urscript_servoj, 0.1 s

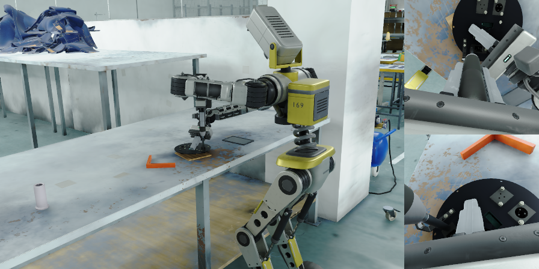R joints 62 12 -80 59 -61 53 -77, 484 95 43, -14 81 -57, 98 18 0, 0. L joints 96 25 -96 96 -85 86 102, 442 66 165, 0 -1 -100, 53 -85 0, 30. Torso joints 373. Base. Camera -794 1528 649, 62 -73 -27, -77 -64 -3
servoj([1.0745, 0.2116, -1.4049, 1.0294, -1.0613, 0.9289, -1.3516]) # right
rq_move(255) # right
servoj([1.6719, 0.4395, -1.6799, 1.6693, -1.4752, 1.4958, 1.7798]) # left
rq_move(185) # left
set_torso([0.373])
set_base([0.000, 0.000, 0.0000])

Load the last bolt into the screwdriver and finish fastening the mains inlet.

servoj([1.0740, 0.2096, -1.4064, 1.0246, -1.0624, 0.9300, -1.3514]) # right
rq_move(254) # right
servoj([1.6682, 0.4411, -1.6805, 1.6684, -1.4749, 1.4919, 1.7776]) # left
rq_move(208) # left
set_base([0.000, 0.000, -0.0003])
